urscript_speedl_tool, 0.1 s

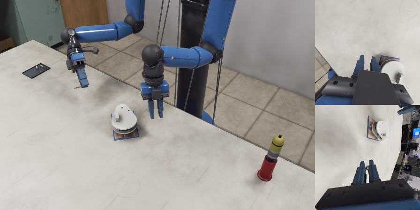R -306 722 990, 33 63 -70, 35 -77 -53, 13. L -2 716 794, 6 96 -26, -98 0 -20, 22. Base. Camera 818, 0 65 76, 100 0 0

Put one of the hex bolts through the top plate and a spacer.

speedl(in_tool([0.045, 0.050, 0.052, 0.02, 0.07, 0.74]), a=5) # right
rq_move(255) # right
speedl(in_tool([0.000, 0.000, 0.000, 0.00, 0.00, 0.00]), a=5) # left
rq_move(197) # left
set_base([0.000, 0.000, 0.00])
